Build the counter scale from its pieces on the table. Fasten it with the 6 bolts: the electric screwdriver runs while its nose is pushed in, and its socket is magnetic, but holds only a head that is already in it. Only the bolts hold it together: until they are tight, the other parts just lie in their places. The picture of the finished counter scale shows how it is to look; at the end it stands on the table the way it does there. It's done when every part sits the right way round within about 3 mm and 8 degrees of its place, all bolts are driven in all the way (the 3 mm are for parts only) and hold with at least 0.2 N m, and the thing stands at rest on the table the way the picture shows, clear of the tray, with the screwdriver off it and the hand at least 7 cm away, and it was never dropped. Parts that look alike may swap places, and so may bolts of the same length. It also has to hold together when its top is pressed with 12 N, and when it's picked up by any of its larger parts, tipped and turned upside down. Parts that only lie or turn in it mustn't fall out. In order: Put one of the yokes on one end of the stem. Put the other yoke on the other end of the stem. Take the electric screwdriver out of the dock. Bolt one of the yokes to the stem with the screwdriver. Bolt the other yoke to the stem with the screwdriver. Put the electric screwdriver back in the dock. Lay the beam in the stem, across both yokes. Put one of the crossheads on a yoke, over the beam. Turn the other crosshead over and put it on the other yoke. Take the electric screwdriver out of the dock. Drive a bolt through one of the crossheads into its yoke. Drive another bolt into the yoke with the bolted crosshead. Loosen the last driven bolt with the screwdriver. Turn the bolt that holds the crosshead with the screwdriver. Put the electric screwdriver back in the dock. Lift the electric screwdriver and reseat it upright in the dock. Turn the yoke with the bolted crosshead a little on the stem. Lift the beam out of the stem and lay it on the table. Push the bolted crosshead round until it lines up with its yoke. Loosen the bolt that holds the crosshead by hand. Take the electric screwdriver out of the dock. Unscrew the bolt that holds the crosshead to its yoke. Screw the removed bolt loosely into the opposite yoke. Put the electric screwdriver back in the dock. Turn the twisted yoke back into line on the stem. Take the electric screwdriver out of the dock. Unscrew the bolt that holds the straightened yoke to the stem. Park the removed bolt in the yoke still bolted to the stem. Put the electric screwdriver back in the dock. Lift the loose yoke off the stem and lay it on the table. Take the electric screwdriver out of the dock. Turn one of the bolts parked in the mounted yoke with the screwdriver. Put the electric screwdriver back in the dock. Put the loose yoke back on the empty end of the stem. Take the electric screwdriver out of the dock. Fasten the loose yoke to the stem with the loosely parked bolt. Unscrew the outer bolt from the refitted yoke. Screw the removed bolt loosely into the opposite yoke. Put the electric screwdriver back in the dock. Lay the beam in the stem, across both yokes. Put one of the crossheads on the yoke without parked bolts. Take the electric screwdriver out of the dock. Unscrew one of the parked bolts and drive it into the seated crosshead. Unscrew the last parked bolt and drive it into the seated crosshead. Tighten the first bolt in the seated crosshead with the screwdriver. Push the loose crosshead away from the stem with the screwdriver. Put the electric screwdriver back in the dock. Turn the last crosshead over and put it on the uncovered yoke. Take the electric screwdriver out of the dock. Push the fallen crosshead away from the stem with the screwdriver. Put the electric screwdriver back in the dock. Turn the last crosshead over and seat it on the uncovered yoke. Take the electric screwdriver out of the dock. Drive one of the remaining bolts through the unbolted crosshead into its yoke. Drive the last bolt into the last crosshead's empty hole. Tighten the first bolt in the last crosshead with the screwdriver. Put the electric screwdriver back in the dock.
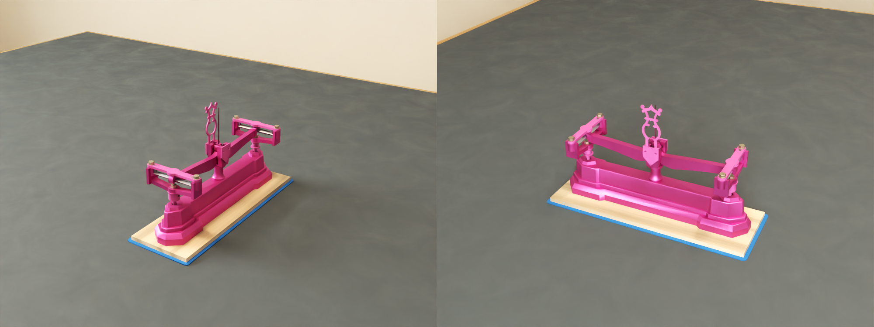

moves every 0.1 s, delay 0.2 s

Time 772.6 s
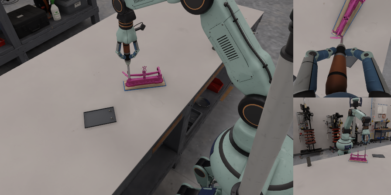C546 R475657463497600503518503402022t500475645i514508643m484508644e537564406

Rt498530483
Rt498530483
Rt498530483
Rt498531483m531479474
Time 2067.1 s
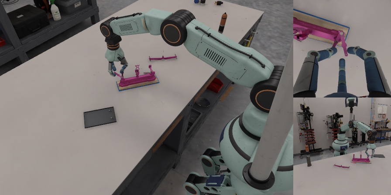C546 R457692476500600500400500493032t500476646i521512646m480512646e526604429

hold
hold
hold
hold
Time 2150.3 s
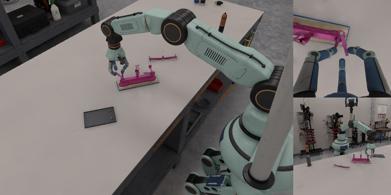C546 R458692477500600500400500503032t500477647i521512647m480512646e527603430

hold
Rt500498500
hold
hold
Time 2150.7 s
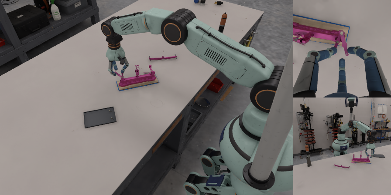C546 R458692477500600500400500503032t500476646i522512646m480512646e527603430

R500500501i499499499
hold
Ri498499500
Rt500500501
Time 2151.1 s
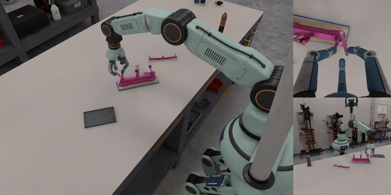C546 R458692477500600500400500503033t500475646i522512646m480512646e527604430

hold
hold
hold
hold
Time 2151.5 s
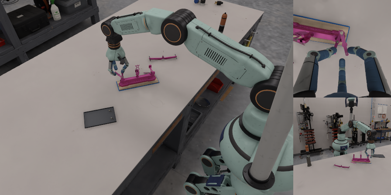C546 R458692477500600500400500503032t500476647i521512647m480512646e527604430

hold
hold
Rt500500499i498498499
hold
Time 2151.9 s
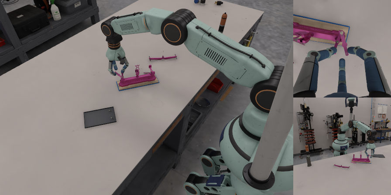C546 R458692477500600500400500503032t500476647i521512647m480512646e527604430

hold
Rt500501500
hold
R501501501500501500500i497499499
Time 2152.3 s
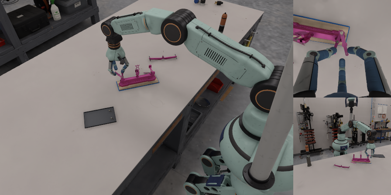C546 R458692477500600500400500503032t500476646i521512647m480512646e527604430

hold
R501500501500501500500
R501500501500501500500i498499500
Ri499499500
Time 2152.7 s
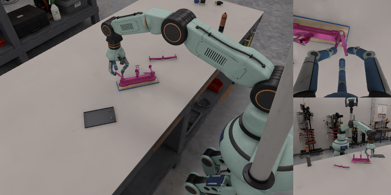C546 R459692477500600500400500504031t500476646i520512646m480512646e527603430

hold
Ri499498500
hold
Rt500499501
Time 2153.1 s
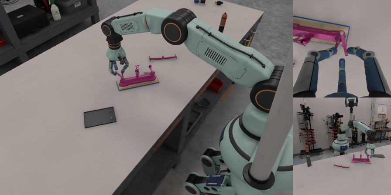C546 R459692477500600500400500505031t500477646i520512647m480512646e527603430

Ri500499499
hold
hold
Rt500499500
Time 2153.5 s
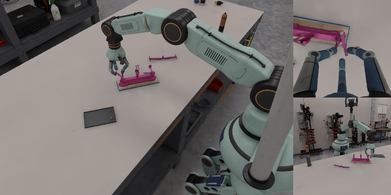C546 R459692477500600500400500505031t500477647i520512646m480512646e527603430

hold
Ri500499500
hold
Rt500498500
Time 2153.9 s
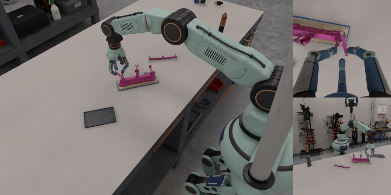C546 R459692477500600500400500505031t500477647i521512646m480512646e527603430

hold
hold
hold
hold
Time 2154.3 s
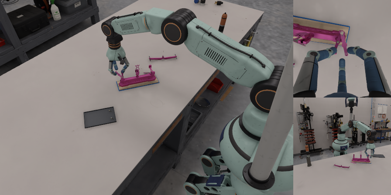C546 R459692477500600500400500505032t500475646i521512646m480512646e527603430

hold
Rt500501500
hold
Ri499500500
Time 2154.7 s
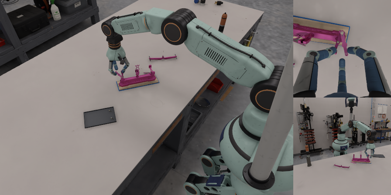C546 R459692477500600500400500505032t500475646i521512646m480512646e527603430

R500500500500501500500
Rt500501500
R500500501500501500500
R501500501500501500500
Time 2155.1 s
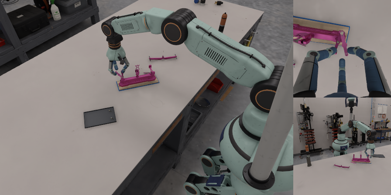C546 R459692477500600500400500506032t500475647i521512647m480512646e527603430

Rt500501500i500499500
hold
hold
Rt500501500
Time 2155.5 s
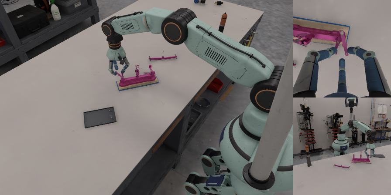C546 R459692477500600500400500507032t500476647i521512647m480512646e527603430

hold
hold
hold
hold
